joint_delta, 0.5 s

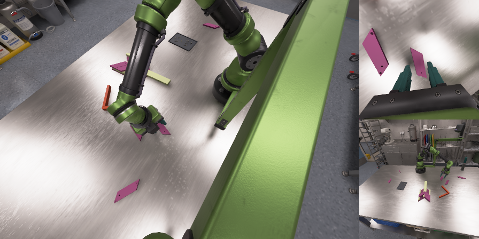R joints -32 45 43 99 -53 79 -93, 181 338 796, -10 -26 -96, -36 -89 28, 42. Camera 11 450 1282, 21 -34 -92, -85 -52 0

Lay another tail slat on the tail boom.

R584408544669525232645500
